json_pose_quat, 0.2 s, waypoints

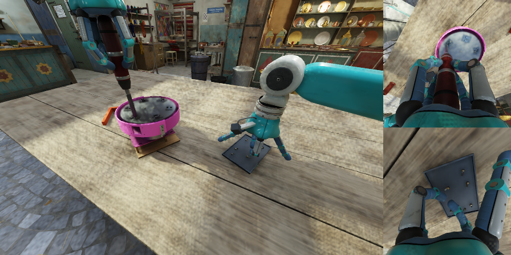R 448 -135 35, -1 0 -100, 97 -25 -1, 8, tips 0 -11 111, 96 0 109, 0 11 111, -90 0 114. L 447 204 266, 1 -4 -100, 34 94 -4, 23, tips 0 18 122, 20 0 123, 0 -18 122, -16 0 123. Base. Head 7 37. Camera 163 11 317, 80 10 -60, 13 -99 0
{"right": {"position": [0.448, -0.135, 0.035], "rotation": [0.002, -0.790, -0.614, 0.002], "gripper": 0.008, "thumb": [0.000, -0.011, 0.111], "index": [0.096, 0.000, 0.109], "middle": [0.000, 0.011, 0.111], "ring": [-0.090, 0.000, 0.114]}, "left": {"position": [0.447, 0.204, 0.266], "rotation": [0.007, 0.171, 0.985, -0.020], "gripper": 0.023, "thumb": [0.000, 0.018, 0.122], "index": [0.020, 0.000, 0.123], "middle": [0.000, -0.018, 0.122], "ring": [-0.016, 0.000, 0.123]}, "base": [0.000, 0.000, 0.000], "head": [0.126, 0.640]}

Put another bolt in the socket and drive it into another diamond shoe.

{"right": {"position": [0.449, -0.135, 0.035], "ring": [-0.094, 0.000, 0.111]}, "left": {"position": [0.447, 0.204, 0.263], "rotation": [0.009, 0.171, 0.985, -0.019], "gripper": 0.008, "thumb": [0.002, -0.004, 0.109], "index": [-0.017, -0.002, 0.095], "middle": [0.009, 0.016, 0.098], "ring": [0.011, -0.002, 0.106]}, "head": [0.124, 0.640]}
